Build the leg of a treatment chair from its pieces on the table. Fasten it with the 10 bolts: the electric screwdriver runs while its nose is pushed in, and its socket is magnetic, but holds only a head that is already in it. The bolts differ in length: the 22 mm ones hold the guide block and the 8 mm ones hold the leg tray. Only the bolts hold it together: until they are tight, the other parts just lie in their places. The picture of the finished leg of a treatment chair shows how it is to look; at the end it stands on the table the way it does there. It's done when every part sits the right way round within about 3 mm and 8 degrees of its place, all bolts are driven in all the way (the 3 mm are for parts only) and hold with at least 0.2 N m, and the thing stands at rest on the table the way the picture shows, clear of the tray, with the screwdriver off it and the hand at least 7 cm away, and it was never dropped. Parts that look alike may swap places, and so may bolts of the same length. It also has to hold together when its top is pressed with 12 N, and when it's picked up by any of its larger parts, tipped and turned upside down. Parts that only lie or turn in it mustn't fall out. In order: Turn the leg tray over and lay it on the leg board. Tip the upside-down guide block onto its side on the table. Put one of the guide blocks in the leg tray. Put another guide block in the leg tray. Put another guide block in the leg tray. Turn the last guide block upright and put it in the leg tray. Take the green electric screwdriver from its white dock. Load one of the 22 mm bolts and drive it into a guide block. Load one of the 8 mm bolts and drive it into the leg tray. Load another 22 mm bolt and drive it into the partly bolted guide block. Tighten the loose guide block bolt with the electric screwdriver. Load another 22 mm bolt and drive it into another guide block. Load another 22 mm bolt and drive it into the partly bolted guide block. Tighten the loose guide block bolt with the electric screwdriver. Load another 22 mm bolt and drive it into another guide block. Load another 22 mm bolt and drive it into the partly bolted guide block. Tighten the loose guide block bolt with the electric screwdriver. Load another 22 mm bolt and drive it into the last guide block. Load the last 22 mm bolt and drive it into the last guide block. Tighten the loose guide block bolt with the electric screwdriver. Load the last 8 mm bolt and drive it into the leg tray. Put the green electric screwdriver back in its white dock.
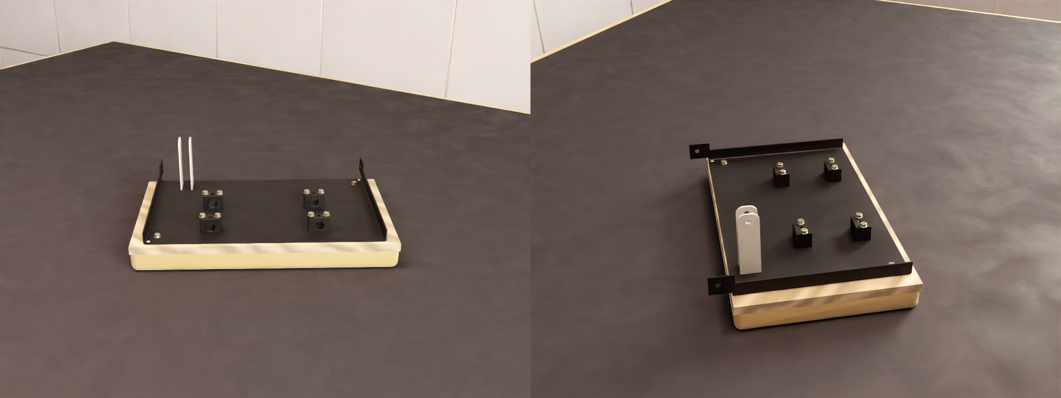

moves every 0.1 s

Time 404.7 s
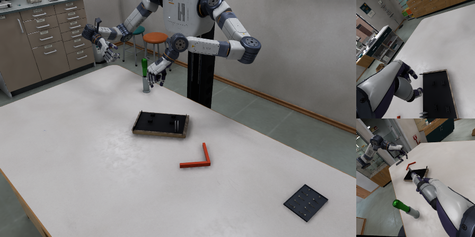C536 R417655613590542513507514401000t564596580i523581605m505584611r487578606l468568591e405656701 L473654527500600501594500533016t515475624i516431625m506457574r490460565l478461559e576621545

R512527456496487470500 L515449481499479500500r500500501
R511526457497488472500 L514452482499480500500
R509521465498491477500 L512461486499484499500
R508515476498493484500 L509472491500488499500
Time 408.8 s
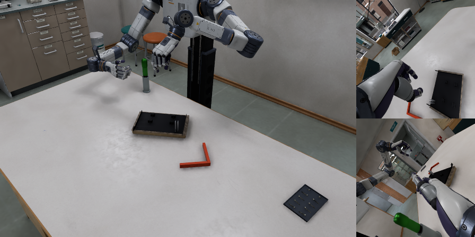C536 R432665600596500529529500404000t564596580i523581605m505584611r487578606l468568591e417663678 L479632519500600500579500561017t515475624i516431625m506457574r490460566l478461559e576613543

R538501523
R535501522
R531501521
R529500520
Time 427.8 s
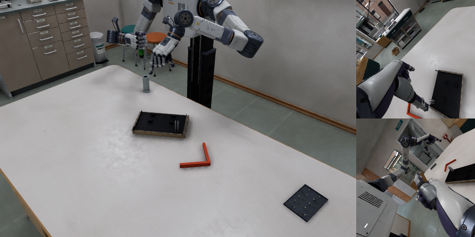C536 R457634624596500529529500404000t554600578i522537569m505534572r489538577l471547579e424669705 L479632519500600500579500561068t515511623i515399625m506456574r490460566l478461559e576613543

R476487496500512501500 L512515482503503502500t500486501i500511500
R464481494500518501500 L519523473504505503500i500509491
R456477494500522502500 L524529466505505503500i500510486
R453474494500524502500 L525532464505506503500t500499497i501511483
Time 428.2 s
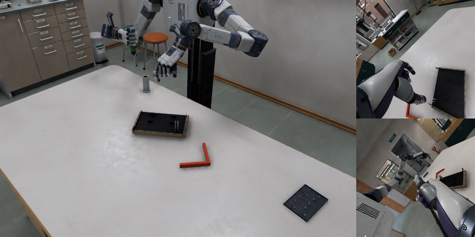C536 R444627621600501509509500400000t554600578i522537569m505534572r489538577l471547579e420666709 L486640510497600505583500556045t515496625i515417618m506456574r490460566l478461559e583613546

R452474493500525501500 L525532464505506503500t501495493i502510489
R452474493500525501500 L525533463505506503500t501490485i502510495
R453474493500524501500 L525534463505505503500t500489484i501510499
R453473493500524501500 L525534463505506503500t500490488i501512500
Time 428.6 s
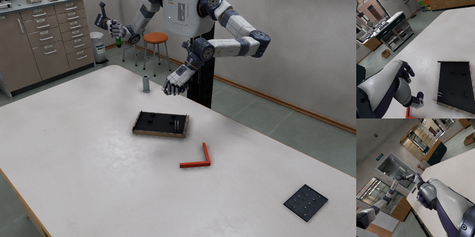C536 R425617617597502476476500403000t554600578i522537569m505534572r489538577l471547579e416662715 L495653496494599513587499549028t516486612i517429608m506456574r490460566l478461559e585616548

R454474493500524501500e489490507 L525533463505506503500t501490494i502512500
R454474493500525501500 L525533463505506503500t502490498i501505500
R455475492501525501500 L522530467504505503500t501490499i500505500
R455475492501524501500 L517523474503504502500t501492500i500502500
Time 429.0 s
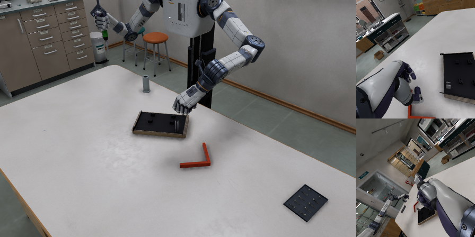C536 R407608613584503446446501416000t554600578i522537569m505534572r489538577l471547579e411658717 L504665482491597520591500543012t517474606i518439608m506456574r490460566l478461559e579621546

R459477492500522501500 L511515483502503501500t500492500
R467482494500518501500 L505507492t500496500i500502499
R479488496500512501500 Lt501495497i502509496m500500498r500500498l501500499
R491494498 Lt501488493i503516491m500500497r500500497l501500497
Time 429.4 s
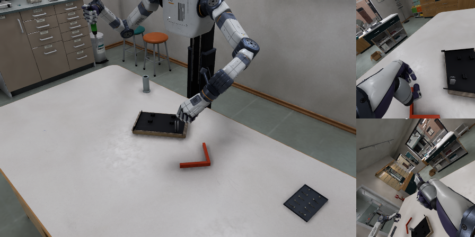C536 R393600610569504427427500431000t554600578i522537569m505534572r489538577l471547579e406653718 L507669478490597523592500540002t518467606i519443607m506456574r490460566l479461559e574623545

R498498499 Lt502485491i503516490m500500497
R500499500501501500500 Lt499503503i498492504m500500502r500500502l500500501
Lt499503504r500500502l500500502
Lm500500502
